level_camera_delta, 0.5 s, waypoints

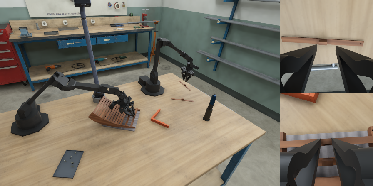R -19 698 809, 52 85 -9, -18 0 -98, 17. L 453 693 1319, 0 100 0, -37 0 93, 32. Camera 751, 2 54 84, 100 -4 0

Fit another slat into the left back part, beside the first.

R499505500500500501515 L500500500500500500500
